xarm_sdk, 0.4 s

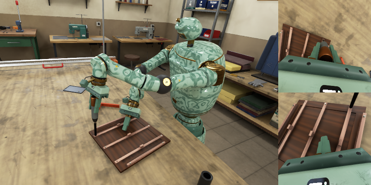R 579 231 22, 43 57 -70, 80 -60 -1, 0. L 734 248 176, 19 11 -98, 51 -86 1, 30. Base. Camera 749 913 598, -29 -84 -45, -96 28 8
right.set_servo_cartesian([579.0, 230.6, 22.0, -179.6, -45.4, 52.5])
right.set_gripper_position(0)
left.set_servo_cartesian([733.6, 248.3, 176.0, 179.6, -12.8, 30.5])
left.set_gripper_position(231)
base.move(0.0, 0.0, 0.0)

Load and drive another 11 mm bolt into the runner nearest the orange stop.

right.set_servo_cartesian([579.8, 230.8, 19.8, -179.6, -45.2, 52.5])
left.set_servo_cartesian([733.8, 248.9, 171.6, 179.7, -12.4, 30.2])
left.set_gripper_position(2)
base.move(0.0, 0.2, 0.0)
